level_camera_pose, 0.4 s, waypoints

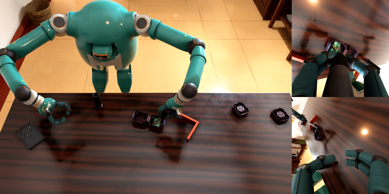R -387 1022 707, 69 72 -5, -60 53 -60, 20, tips 0 -19 129, 12 18 131, -12 18 131. L 104 1043 742, -42 90 8, -90 -40 -19, 23, tips 0 21 145, 12 -17 146, -12 -22 146. Base. Camera 1935, 1 77 64, 100 -1 0
R403756427569572495440553440020t500500500i500500500m500500500 L526761435458590508410460481023t500500500i500500500m500500500 B500500500

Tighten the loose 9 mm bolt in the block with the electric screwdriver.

L526760435458590508410460481008t500482492i500514495m500516495
